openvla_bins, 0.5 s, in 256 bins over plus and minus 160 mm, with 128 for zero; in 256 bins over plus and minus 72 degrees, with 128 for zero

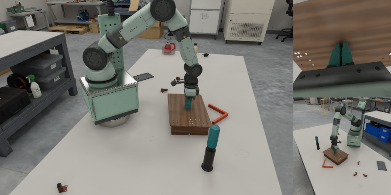R 225 48 1093, -1 85 52, 5 -52 85, 7. Camera 697, -2 -85 -52

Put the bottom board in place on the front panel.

127 131 129 128 129 126 0
